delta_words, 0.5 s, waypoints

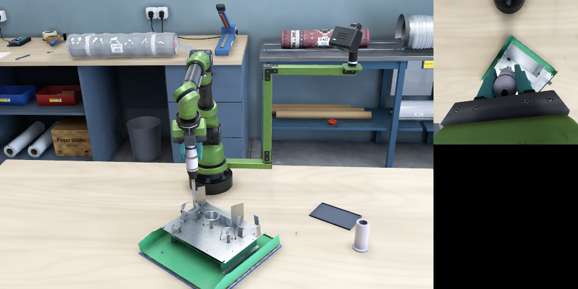R -99 612 1239, -1 95 31, 100 -1 6, 38. Camera 907, -2 42 91, 100 4 0

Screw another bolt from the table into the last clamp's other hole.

R left 26 down 39 away 18 cw 1 close 10
